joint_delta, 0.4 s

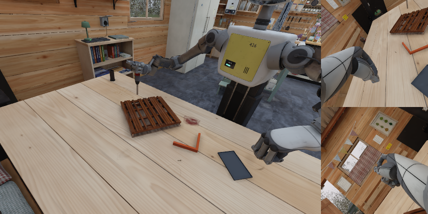R joints 6 48 -6 118 121 -5 20, 624 -258 316, 33 92 20, 90 -37 22, 0, tips 25 84 119, 26 83 97, 6 36 62, -12 32 59. L joints 23 88 -21 122 91 -54 0, 552 395 258, 0 0 -100, -76 64 0, 0, tips 19 -46 122, 20 -56 123, 7 -47 75, -11 -45 66. Torso joints 730. Base. Camera 983 425 605, -50 -65 -57, -83 56 9

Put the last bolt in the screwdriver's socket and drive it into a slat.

R494506503509501503501501t503512490i500494499m500503498r500503497 L492509506508503506503501t500499500i500502499m500500500r500500500 B542516501
